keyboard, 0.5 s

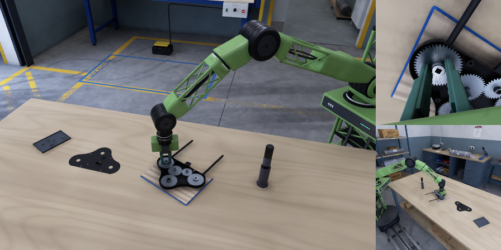R -93 906 969, 1 100 0, 99 -1 10, 21. Base. Camera 923, 0 59 81, 100 0 0

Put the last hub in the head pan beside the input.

> d1 f1 j1 z15
